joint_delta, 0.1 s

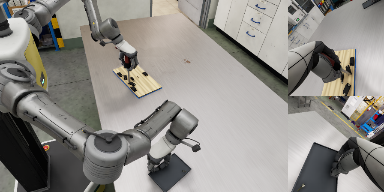R joints 60 69 -73 96 103 -105 -147, 515 -453 7, 1 -3 -100, -99 -12 0, 0, tips 18 39 122, 19 63 124, 7 47 80, -11 43 71. L joints 95 65 -109 135 42 -43 74, 539 106 124, -1 5 -100, -77 63 4, 19, tips 15 -30 134, 26 -66 135, 7 -66 135, -11 -47 60. Torso joints 625. Base. Camera 327 -848 794, 22 70 -67, 95 -30 0

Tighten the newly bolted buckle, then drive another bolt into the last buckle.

R500500500501501501501501t500501500i499503502m500500500r500500499 L503501500500506505493485t491469487i497514495m500511496r500500500
